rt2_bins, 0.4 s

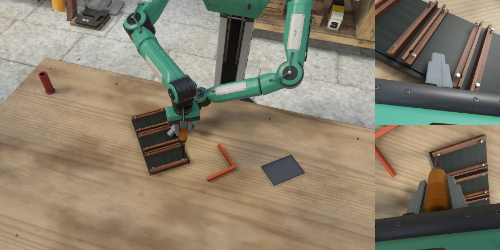R 722 -37 207, 0 0 -100, 50 -86 0, 33. L 615 -129 30, 73 -46 -51, -54 -84 0, 0. Base. Camera 1411 192 1122, -61 -19 -77, -30 95 0

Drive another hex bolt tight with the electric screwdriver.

0 132 128 122 128 128 128 202 128 128 128 128 128 128 248 128 128 128
